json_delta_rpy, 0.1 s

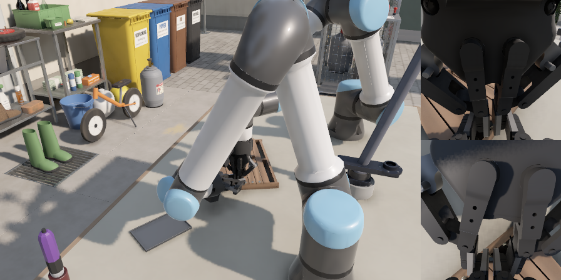R 357 132 812, 0 0 -100, 96 -28 0, 5. L 364 147 808, -37 -87 -34, -92 39 0, 32. Camera 72 1046 1454, 34 -82 -47, -93 -38 -2

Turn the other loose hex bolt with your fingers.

{"right": {"grip": 0.00}, "left": {"grip": 0.00}}
